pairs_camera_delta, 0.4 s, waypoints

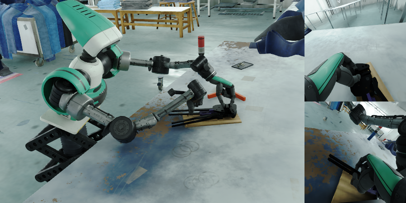R 175 51 1476, 4 82 58, 5 -58 81, 0, tips 18 37 106, 19 57 107, 7 45 63, -10 43 56, -22 42 51. L 335 11 1448, 10 99 1, -99 10 1, 7, tips 15 -31 124, 15 -62 125, 7 -45 63, -10 -43 56, -22 -41 51. Base. Camera 720, -9 -90 -43

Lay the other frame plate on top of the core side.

R: position x=+0 y=+2 z=+0 rotation rx=+0.0 ry=-0.1 rz=+0.0 thumb thumb_x=+3 thumb_y=+10 thumb_z=-5 index index_x=+1 index_y=-9 index_z=-5 middle middle_x=+0 middle_y=+0 middle_z=+1 ring ring_x=+0 ring_y=+0 ring_z=+0 little little_x=+1 little_y=+0 little_z=+0 | L: position x=+1 y=+2 z=+1 rotation rx=+0.0 ry=-0.1 rz=+0.0 grip=-7 thumb thumb_x=+3 thumb_y=-16 thumb_z=-5 index index_x=+3 index_y=+16 index_z=-6 middle middle_x=+0 middle_y=+0 middle_z=+0 ring ring_x=+0 ring_y=+1 ring_z=+0 little little_x=+0 little_y=+0 little_z=+1
